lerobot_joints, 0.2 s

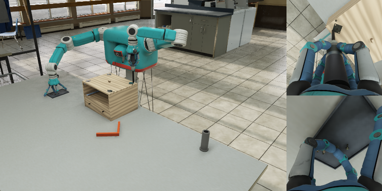R joints 73 45 -89 63 -87 66 128, 557 -304 773, 0 0 -100, 10 99 0, 0, tips 0 -6 110, 89 0 114, 0 6 110, -87 0 116. L joints 87 93 -60 128 -65 95 63, 331 330 1088, 2 -1 -100, 99 11 2, 22, tips 0 16 122, 17 0 122, 0 -20 122, -19 0 122. Torso joints 429. Base. Camera 1450 1383 1588, -68 -59 -43, -65 76 0
{"right_j1.pos": 72.5, "right_j2.pos": 45.0, "right_j3.pos": -89.2, "right_j4.pos": 63.4, "right_j5.pos": -86.9, "right_j6.pos": 65.6, "right_j7.pos": 128.1, "right_grip.pos": 0, "right_thumb_x.pos": 0.0, "right_thumb_y.pos": -5.7, "right_thumb_z.pos": 110.3, "right_index_x.pos": 89.3, "right_index_y.pos": 0.0, "right_index_z.pos": 114.2, "right_middle_x.pos": 0.0, "right_middle_y.pos": 5.7, "right_middle_z.pos": 110.3, "right_ring_x.pos": -87.0, "right_ring_y.pos": 0.0, "right_ring_z.pos": 116.0, "left_j1.pos": 86.7, "left_j2.pos": 93.3, "left_j3.pos": -59.9, "left_j4.pos": 127.8, "left_j5.pos": -65.3, "left_j6.pos": 95.0, "left_j7.pos": 63.0, "left_grip.pos": 17, "left_thumb_x.pos": 0.0, "left_thumb_y.pos": 15.5, "left_thumb_z.pos": 121.6, "left_index_x.pos": 17.3, "left_index_y.pos": 0.0, "left_index_z.pos": 122.2, "left_middle_x.pos": 0.0, "left_middle_y.pos": -19.8, "left_middle_z.pos": 121.6, "left_ring_x.pos": -18.5, "left_ring_y.pos": 0.0, "left_ring_z.pos": 122.3, "t1.pos": 429.3, "forward.pos": 0.0, "left.pos": 0.0, "turn_left.pos": 0.0}

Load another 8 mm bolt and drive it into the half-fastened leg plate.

{"right_j1.pos": 73.4, "right_j2.pos": 46.0, "right_j3.pos": -89.0, "right_j4.pos": 64.9, "right_j5.pos": -86.6, "right_j6.pos": 66.5, "right_j7.pos": 128.7, "right_grip.pos": 0, "right_thumb_x.pos": 0.0, "right_thumb_y.pos": -1.7, "right_thumb_z.pos": 108.3, "right_index_x.pos": 83.3, "right_index_y.pos": 0.0, "right_index_z.pos": 118.2, "right_middle_x.pos": 0.0, "right_middle_y.pos": -0.2, "right_middle_z.pos": 106.3, "right_ring_x.pos": -83.8, "right_ring_y.pos": 0.0, "right_ring_z.pos": 118.4, "left_j1.pos": 86.1, "left_j2.pos": 93.4, "left_j3.pos": -60.2, "left_j4.pos": 128.2, "left_j5.pos": -65.9, "left_j6.pos": 94.3, "left_j7.pos": 62.8, "left_grip.pos": 6, "left_thumb_x.pos": -1.0, "left_thumb_y.pos": -8.5, "left_thumb_z.pos": 104.5, "left_index_x.pos": -16.8, "left_index_y.pos": 7.0, "left_index_z.pos": 96.2, "left_middle_x.pos": -5.0, "left_middle_y.pos": 10.2, "left_middle_z.pos": 101.7, "left_ring_x.pos": 18.4, "left_ring_y.pos": 7.0, "left_ring_z.pos": 93.3, "t1.pos": 429.0, "forward.pos": 0.0, "left.pos": 0.0, "turn_left.pos": 0.0}
